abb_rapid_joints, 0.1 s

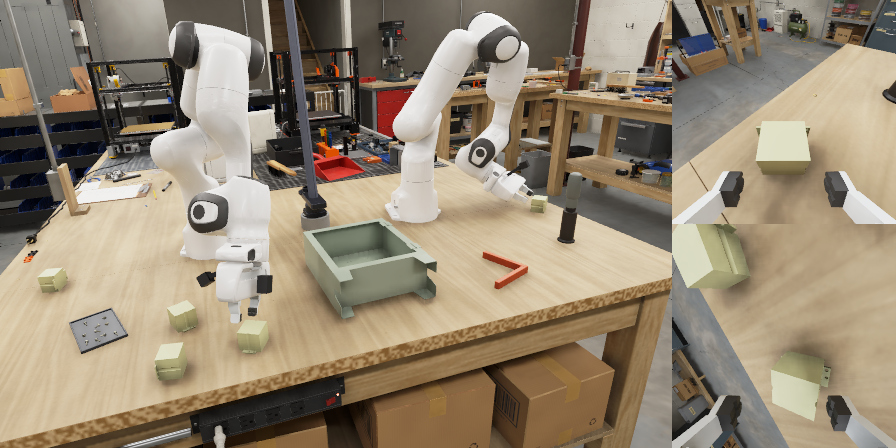R joints 40 28 -37 138 -43 -2 -189, 588 -304 73, 36 -20 -91, -80 43 -42, 72. L joints -44 29 -42 159 133 78 13, 159 741 50, 69 57 -44, 63 -77 0, 68. Camera 1413 -332 582, -89 26 -37, 30 95 -5
T_ROB_R: MoveAbsJ [40.3,28.3,-36.6,138.3,-42.8,-1.9,-188.6], vmax, fine, tool0;
T_ROB_R: g_MoveTo 71.9;
T_ROB_L: MoveAbsJ [-43.6,28.6,-42.5,159.1,132.6,78.2,13.5], vmax, fine, tool0;
T_ROB_L: g_MoveTo 68.0;

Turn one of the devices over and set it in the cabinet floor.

T_ROB_R: MoveAbsJ [40.5,28.9,-36.9,138.2,-42.9,-2.5,-188.3], vmax, fine, tool0;
T_ROB_L: MoveAbsJ [-43.6,28.6,-42.5,159.1,132.6,78.2,13.3], vmax, fine, tool0;
